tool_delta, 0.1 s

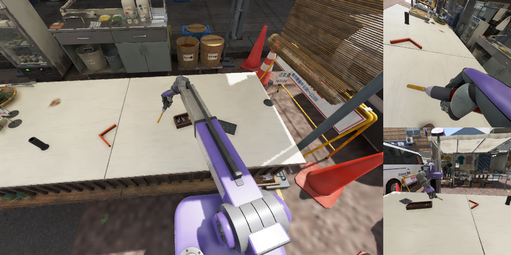R -172 751 735, -7 97 -22, -85 6 53, 8, tips 13 35 121, 22 64 123, 5 53 122, -12 53 119, -28 55 107. Base. Head -5 54. Camera 1653, 0 81 59, 100 0 0

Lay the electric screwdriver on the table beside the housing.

R507492517487513509492t504515494i499489498m500500500l500499500 B500500500
